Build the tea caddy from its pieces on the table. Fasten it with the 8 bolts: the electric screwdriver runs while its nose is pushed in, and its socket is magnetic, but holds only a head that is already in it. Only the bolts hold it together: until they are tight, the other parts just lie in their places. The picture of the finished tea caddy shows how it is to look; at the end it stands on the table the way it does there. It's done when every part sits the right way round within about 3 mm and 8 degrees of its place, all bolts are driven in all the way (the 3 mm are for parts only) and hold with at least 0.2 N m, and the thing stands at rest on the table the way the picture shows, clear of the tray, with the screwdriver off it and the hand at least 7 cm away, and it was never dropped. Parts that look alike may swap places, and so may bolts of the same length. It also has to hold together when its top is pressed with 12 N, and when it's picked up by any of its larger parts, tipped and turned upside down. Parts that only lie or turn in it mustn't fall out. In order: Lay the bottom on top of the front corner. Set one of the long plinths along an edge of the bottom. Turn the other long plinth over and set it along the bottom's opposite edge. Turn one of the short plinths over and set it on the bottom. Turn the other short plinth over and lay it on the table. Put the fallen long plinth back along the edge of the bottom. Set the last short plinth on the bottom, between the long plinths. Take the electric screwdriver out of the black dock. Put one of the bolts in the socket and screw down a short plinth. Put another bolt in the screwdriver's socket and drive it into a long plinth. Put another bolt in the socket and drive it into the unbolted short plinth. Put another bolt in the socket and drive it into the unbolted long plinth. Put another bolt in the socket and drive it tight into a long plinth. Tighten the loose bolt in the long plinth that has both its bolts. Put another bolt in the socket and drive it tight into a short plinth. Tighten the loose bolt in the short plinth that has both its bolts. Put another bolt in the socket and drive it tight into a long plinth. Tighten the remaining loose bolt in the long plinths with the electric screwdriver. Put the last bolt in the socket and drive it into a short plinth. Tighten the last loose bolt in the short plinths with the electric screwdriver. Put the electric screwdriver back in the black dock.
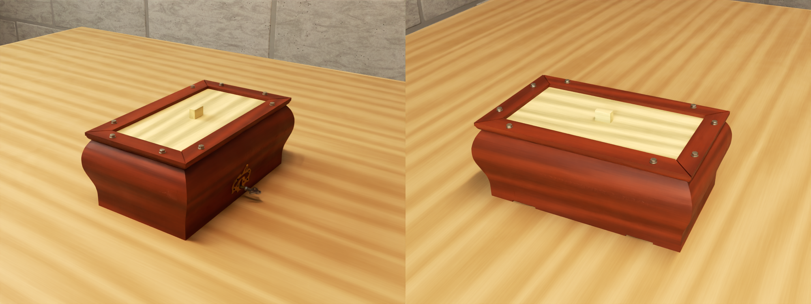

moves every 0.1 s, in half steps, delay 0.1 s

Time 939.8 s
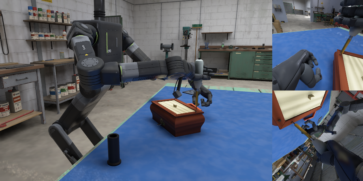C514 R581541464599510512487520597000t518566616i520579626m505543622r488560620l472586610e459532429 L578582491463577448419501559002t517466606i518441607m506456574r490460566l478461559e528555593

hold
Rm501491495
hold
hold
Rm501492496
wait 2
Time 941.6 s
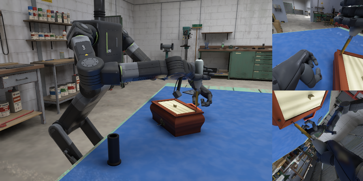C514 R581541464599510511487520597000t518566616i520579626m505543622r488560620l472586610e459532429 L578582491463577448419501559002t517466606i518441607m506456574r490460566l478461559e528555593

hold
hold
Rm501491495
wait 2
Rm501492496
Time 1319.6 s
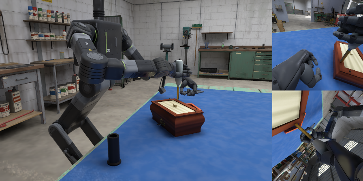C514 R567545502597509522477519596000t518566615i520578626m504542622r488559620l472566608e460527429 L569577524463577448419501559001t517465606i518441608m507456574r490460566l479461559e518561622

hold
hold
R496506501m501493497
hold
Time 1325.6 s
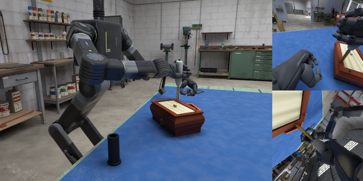C514 R567545502597509522477519596000t518566616i521578626m505543622r488559620l472566608e460528429 L569577524463577448419501559001t517465606i518441608m507456574r490460566l479461559e518561622

hold
hold
Rl501499500
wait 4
Ri501495500
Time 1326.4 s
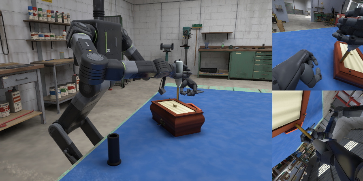C514 R567545502597509522477519596000t518566616i521578626m505543622r488559620l472566608e460528429 L569577524463577448419501559001t517465606i518441608m507456574r490460566l479461559e518561622

hold
R496500501
R496496501
R496492501m500492495
R496488501
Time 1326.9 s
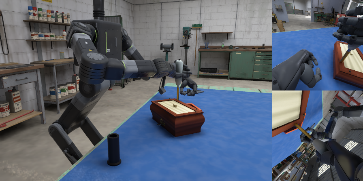C514 R567545502597509522477519595000t518566616i521578626m505542622r488559620l472566608e460527429 L569577524463577448419501559001t517465606i518441608m507456574r490460566l479461559e518561622

R496482501
R496474501
R496472501
R498478501
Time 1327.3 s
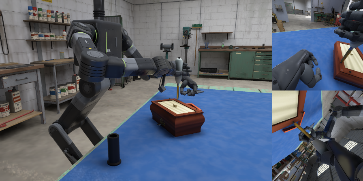C514 R567541502597508522477519595000t518566616i521578626m505542621r488559620l472566608e460524428 L569577524463577448419501559001t517465606i518441608m507456574r490460566l479461559e518561622

R500482500m500493497
R500486500
hold
hold
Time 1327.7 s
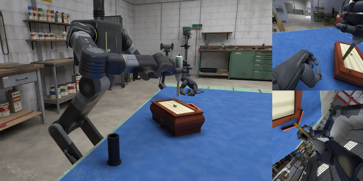C514 R567539502597508522477519595000t518566616i521578626m505543622r488559620l472566608e461522427 L569577524463577448419501559001t517465606i518441608m507456574r490460566l479461559e518561622

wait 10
Rt502519487
hold
hold
Rt501518488m500492495
hold
hold
Rl501500500
hold
hold
hold
hold
Rm500493497
hold
hold
Rl499501500
hold
hold
hold
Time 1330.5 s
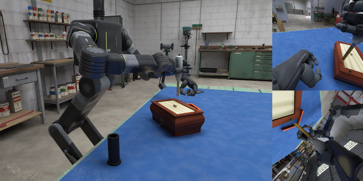C514 R567539502597508522477519595000t519566615i521578626m505542621r488559620l473567608e461522427 L569577524463577448419501559001t517465606i518441608m507456574r490460566l479461559e518561622

hold
Rl501500500
hold
hold
hold
hold
hold
hold
Rm500492495
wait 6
Rl499500500
Rm500493497
hold
hold
Rt500519488
Rl501499500
hold
Rt501521486l501500500
hold
hold
hold
hold
Rl499500500
L499496498
R498492501499506503500 L501494491
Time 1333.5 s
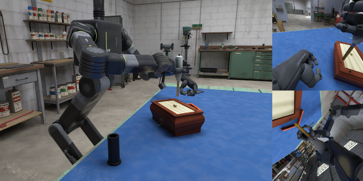C514 R567539502597508522477519595000t518565616i521578626m505543622r488559620l472567608e461522427 L569577523463577448419501559001t517465606i518441608m507456574r490460566l479461559e518561622

R500488496499510503500i499495500 L504492481
R504482481500514500500 L508492465498500501500
R508482465501516502500 L513496450
R517482444499516503500 L518496431
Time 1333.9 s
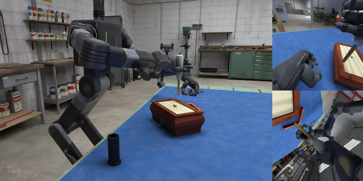C514 R568537499599508513486519597000t518565616i520578626m505543622r488559620l472567608e463511425 L571576517462576448419501559001t517465606i518441608m507456574r490460566l479461559e520560616

R525486426499512503500 L522498423
R530490416 L525506420
R529492408l501500500 L523514420
R530494405 L520516428
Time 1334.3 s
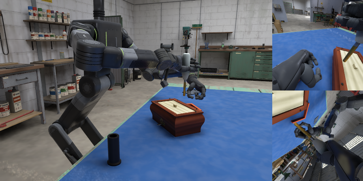C514 R574535482599509508491520598000t518565616i520578626m505543622r488559620l472567608e457519425 L576578500462576448420500560001t517465606i518441608m507456574r490460566l479461559e525558600

R529500414 L515514443499500498500
R525504431 L510510464
R519510448 L507506480
R513516467i501495500 L503502492
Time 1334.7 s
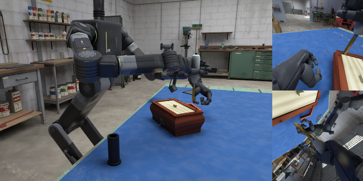C514 R579537466599508508490519598000t518565616i520578626m505543622r488559620l473567608e457526427 L578580491462576448420501560001t517465606i518441608m507456574r490460566l479461559e526555591

R506522483
R502518495l499500500
R500512500
R501502502500502500500
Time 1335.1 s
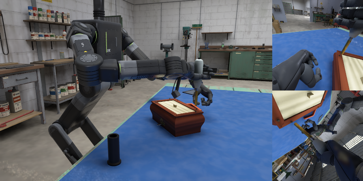C514 R580541463599508508491519598000t518565616i521578626m505543622r488559620l472567608e457529429 L579581491462576448420501560001t517465606i518441608m507456574r490460566l479461559e526555590

R499498503
Rl501499500
hold
hold
hold
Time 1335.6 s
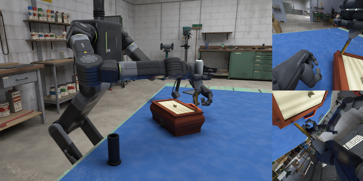C514 R580541463599508507491519598000t519566615i521578626m505542621r488559620l472566608e457529429 L579581491462576448420501560001t517465606i518441608m507456574r490460566l479461559e526555590

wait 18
Rt502520486
hold
Rt502519487m500492495
Rt501518488
hold
hold
hold
hold
hold
hold
hold
hold
hold
Rm500493497
hold
hold
hold
hold
hold
hold
hold
R499496503
R503498501
R503500501
R501502502
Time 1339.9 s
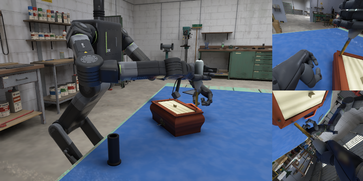C514 R581541463599508507491520598000t519566615i521578626m505543622r488559620l472566608e458529429 L579581491462576448420501560001t517465606i518441608m507456574r490460566l479461559e526555590

R499504503
R499502503
hold
R501498502
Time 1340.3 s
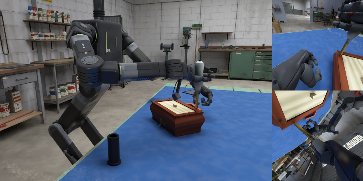C514 R581543463599508507491519598000t519566615i521578626m505543622r488559620l472566608e458530429 L579581491462576448420501560001t517465606i518441608m507456574r490460566l479461559e526555590

hold
hold
R498496505
hold
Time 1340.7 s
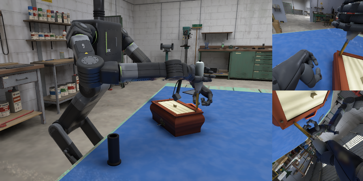C514 R581543463599508507491519598000t519566615i521578626m505543622r488559620l472566608e458530429 L579581491462576448420501560001t517465606i518441608m507456574r490460566l479461559e526555590

R495498504
Rm500492495
R496498501t500519488
R498498501
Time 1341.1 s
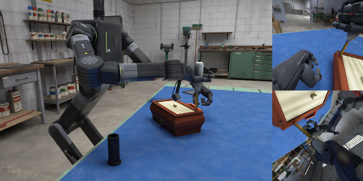C514 R581543463599508507491519598000t519566616i521578626m505542621r488559620l472566608e458530429 L579581491462576448420501560001t517465606i518441608m507456574r490460566l479461559e526555590

R497498499
R500498500t501521486m500493497
hold
R501498504
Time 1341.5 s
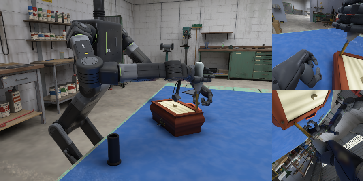C514 R581544463599508507491519598000t518565616i521578626m505542622r488559620l472566608e458530429 L579581491462576448420501560001t517465606i518441608m507456574r490460566l479461559e526555590

R501498504
R502498506
hold
R497496503l499500500
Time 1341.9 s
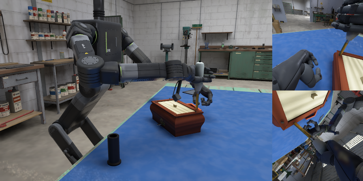C514 R581544463599509507491519598000t518565616i521578626m505543622r488559620l472566608e458530430 L579581491462576448420501560001t517465606i518441608m507456574r490460566l479461559e526555590

hold
R496496501
hold
Rl501499500
